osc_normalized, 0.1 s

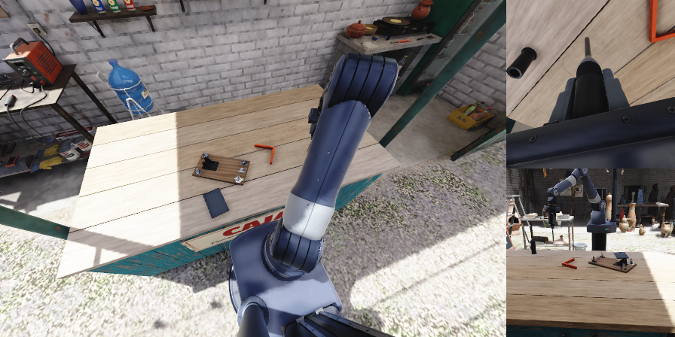R 488 -339 1043, 14 -7 -99, 48 88 0, 33. Base. Camera 9 130 1604, 54 -18 -82, -31 -95 0

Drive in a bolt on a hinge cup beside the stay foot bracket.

[0.046, 0.132, -0.021, -0.004, 0.002, 0.092, 1.00, 0.000, 0.000, 0.000]
